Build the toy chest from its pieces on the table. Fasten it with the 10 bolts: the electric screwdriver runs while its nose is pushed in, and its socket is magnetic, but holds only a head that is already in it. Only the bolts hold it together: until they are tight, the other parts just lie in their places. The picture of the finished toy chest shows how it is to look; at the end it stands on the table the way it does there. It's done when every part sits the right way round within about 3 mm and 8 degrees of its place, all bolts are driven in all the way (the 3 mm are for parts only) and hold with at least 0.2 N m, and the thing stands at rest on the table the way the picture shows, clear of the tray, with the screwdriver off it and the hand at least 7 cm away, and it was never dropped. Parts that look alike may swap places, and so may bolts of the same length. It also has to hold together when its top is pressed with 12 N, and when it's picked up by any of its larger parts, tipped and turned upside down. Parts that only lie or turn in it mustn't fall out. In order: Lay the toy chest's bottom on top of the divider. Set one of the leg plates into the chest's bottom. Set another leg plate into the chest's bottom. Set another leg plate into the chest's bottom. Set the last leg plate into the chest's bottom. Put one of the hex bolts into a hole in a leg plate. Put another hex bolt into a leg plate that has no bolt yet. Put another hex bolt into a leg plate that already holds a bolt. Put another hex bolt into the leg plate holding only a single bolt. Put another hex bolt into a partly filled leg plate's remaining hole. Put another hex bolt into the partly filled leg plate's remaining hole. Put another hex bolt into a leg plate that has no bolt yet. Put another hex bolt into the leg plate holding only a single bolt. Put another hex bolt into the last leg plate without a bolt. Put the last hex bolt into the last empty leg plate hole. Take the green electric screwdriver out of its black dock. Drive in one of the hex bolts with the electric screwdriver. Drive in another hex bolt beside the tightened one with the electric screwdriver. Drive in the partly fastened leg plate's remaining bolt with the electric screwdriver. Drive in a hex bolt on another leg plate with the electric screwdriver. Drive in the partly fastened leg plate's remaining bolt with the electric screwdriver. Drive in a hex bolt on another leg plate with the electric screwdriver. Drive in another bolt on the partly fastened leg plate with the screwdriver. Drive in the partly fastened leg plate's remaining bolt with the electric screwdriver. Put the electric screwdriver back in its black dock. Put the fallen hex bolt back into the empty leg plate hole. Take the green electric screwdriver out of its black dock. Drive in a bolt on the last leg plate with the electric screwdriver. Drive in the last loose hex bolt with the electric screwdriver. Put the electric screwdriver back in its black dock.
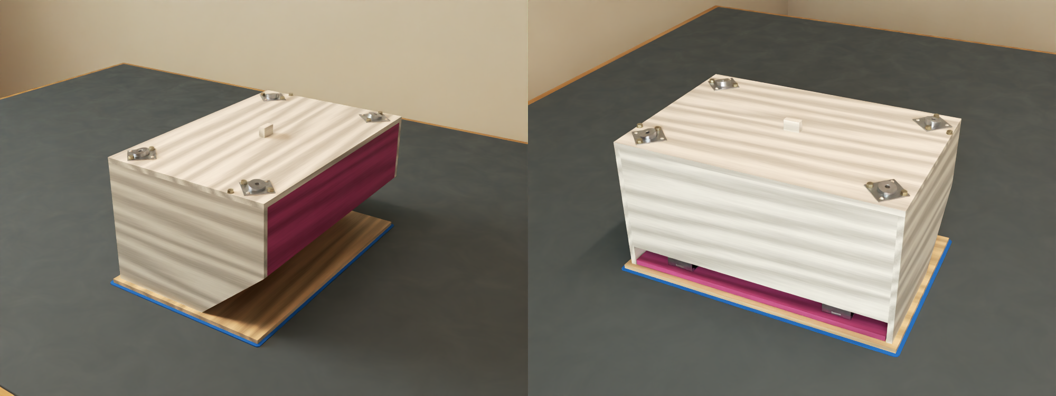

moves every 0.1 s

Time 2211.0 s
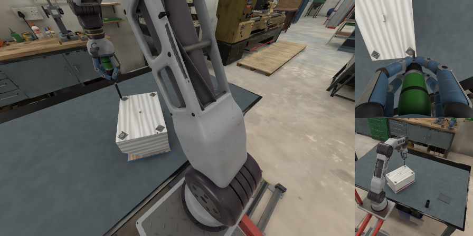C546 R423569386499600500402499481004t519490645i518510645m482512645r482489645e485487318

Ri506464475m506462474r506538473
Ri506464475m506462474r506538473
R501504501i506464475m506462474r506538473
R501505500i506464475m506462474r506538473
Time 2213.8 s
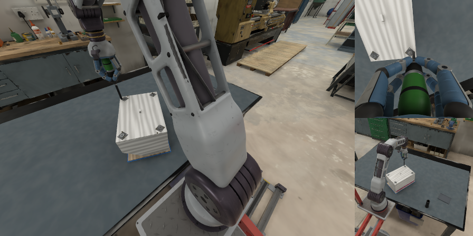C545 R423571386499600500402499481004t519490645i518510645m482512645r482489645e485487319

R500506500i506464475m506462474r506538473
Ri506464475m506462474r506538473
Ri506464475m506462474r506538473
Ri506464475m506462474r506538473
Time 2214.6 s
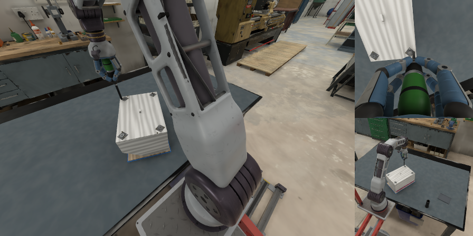C545 R423571386499600500402499481004t519490645i518510645m482512645r482489645e485487319

Ri506464475m506462474r506538473
Ri506464475m506462474r506538473
R500506500i506464475m506462474r506538473
Ri506464475m506462474r506538473
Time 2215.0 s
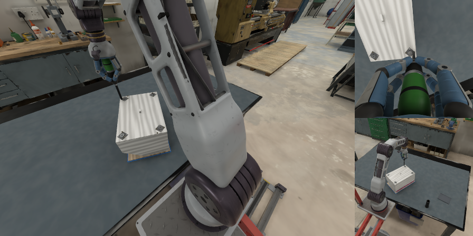C545 R423572386499600500402499481004t519490645i518510645m482512645r482489645e485487319

Ri506464475m506462474r506538473
Ri506464475m506462473r506538473
Ri506465475m506461473r506538473
Ri506464475m506462474r506538473
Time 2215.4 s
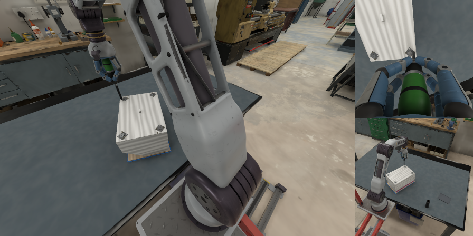C545 R423572386499600500402499480004t518490645i518510645m482512645r482489645e485487319

Ri506464475m506462474r506538473
Ri506464475m506462473r506538473
Ri506464475m506462473r506538473
Ri506464475m506462473r506538473
Ri506464475m506462473r506538473
Ri506464475m506462473r506538473
Ri506464475m506462473r506538473
Ri506464475m506462473r506538473
Ri506464475m506462473r506538473
Ri506464475m506462473r506538473
Ri506464475m506462473r506538473
Ri506464475m506462473r506538473
Ri506464475m506462473r506538473
Ri506464475m506462473r506538473
Ri506464475m506462473r506538473
Ri506464475m506462473r506538473
Ri506464475m506462473r506538473
Ri506464475m506462473r506538473
Ri506464475m506462473r506538473
Ri506464475m506462473r506538473
Ri506464475m506462473r506538473
Ri506464475m506462473r506538473
Ri506464475m506462473r506538473
Ri506464475m506462473r506538473
Ri506464475m506462473r506538473
Ri506464475m506462473r506538473
Ri506464475m506462473r506538473
Ri506464475m506462473r506538473
Ri506464475m506462473r506538473
Ri506464475m506462473r506538473
Ri506464475m506462473r506538473
Ri506464475m506462473r506538473
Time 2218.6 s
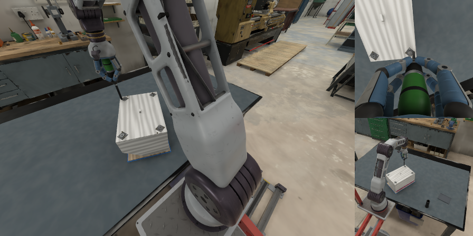C545 R423572386499600500402499481004t518490645i518510645m482512645r482489645e485487319

Ri506464475m506462473r506538473
Ri506464475m506462473r505538473
Ri506464475m506462473r505538473
Ri506464475m506462473r505538473
Ri506464475m506462473r505538473
Ri506464475m506462473r505538473
Ri506464475m506462473r505538473
Ri506464475m506462473r505538473
Ri506464475m506462473r505538473
Ri506464475m506462473r505538473
Ri506464475m506462473r505538473
Ri506464475m506462473r505538473
Ri506464475m506462473r505538473
Ri506464475m506462473r505538473
Ri506464475m506462473r505538473
Ri506464475m506462473r505538473
Ri506464475m506462473r505538473
Ri506464475m506462473r505538473
Ri506464475m506462473r505538473
Ri506464475m506462473r505538473
Ri506464475m506462473r505538473
Ri506464475m506462473r505538473
R500504500i506464475m505462473r505538473
R500503500i506464475m505462473r505538473
R500499500i506464475m505462473r505538473
R500496500i506464475m505462473r505538473
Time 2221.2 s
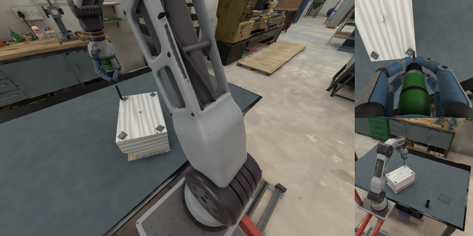C546 R423571386499600500402499481004t518490645i518510645m482512645r482489645e485487318

R500491497i506464475m505462473r505538473
R501487492i506464475m505462473r505538473
R503482482i506464475m505462473r505538473
R505482472i506464475m505462473r505538473
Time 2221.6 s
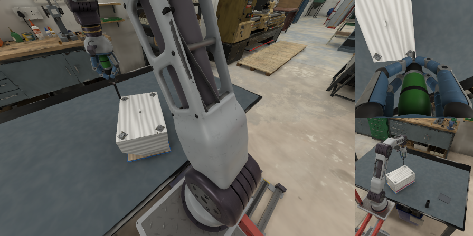C546 R423566381499600500402499481004t518490645i518510645m482512645r482489645e487485315

R508483462i506464475m505462473r505538473
R510486455i506464475m505462473r505538473
R514489451i506464475m505462473r505538473
R516490449i506464475m505462473r505538473
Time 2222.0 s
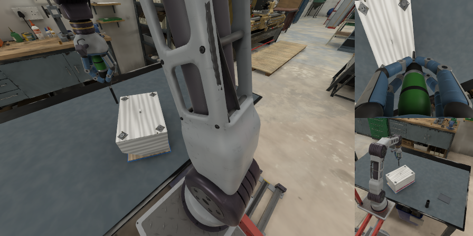C546 R428561363499600501402499481004t518490645i518510645m482512645r482489645e495477303

R519492449i506464475m505462473r505538473
R520496449i506464476m505462474r505538473
R522500451i506464475m505462473r505538473
R523503452i506464475m505462473r505538473
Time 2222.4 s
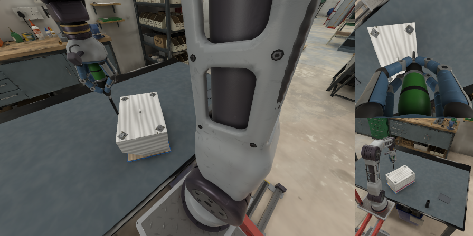C546 R436560343499600501402499481004t518490645i518510645m482512645r482489645e507472289

R524505456i506464475m505462473r505538473
R524505461499500500500i506464476m505462474r505538473
R520505471i506464475m505462473r505538473
R514505478i506464475m505462473r505538473
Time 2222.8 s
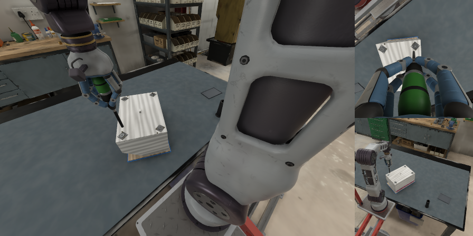C545 R445563329499600500402499481004t518490645i518510645m482512645r482489645e519470279

R508504487i505464475m505462473r505538473
R505502492i505464476m505462474r505538473
R501500497i505464476m505462474r505538473
Ri505464475m505462473r505538473
